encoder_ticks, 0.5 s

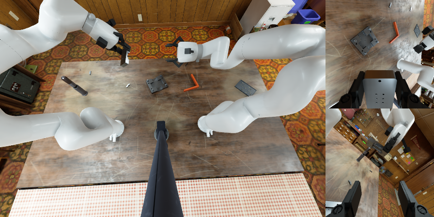R joints 35 -15 -29 147 89 81 1, 401 -64 329, 0 100 0, 71 0 71, 64. L joints 50 -35 -38 130 18 68 0, 409 181 359, 1 -63 -78, -18 -76 62, 50. Camera -104 -3 782, 36 -2 -93, -5 -100 0
2441,1883,1720,3718,3066,2966,2056,64,2622,1648,1620,3530,2254,2820,2051,50

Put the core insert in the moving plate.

2441,1883,1720,3718,3066,2966,2056,64,2713,1673,1520,3648,2602,2679,2093,40
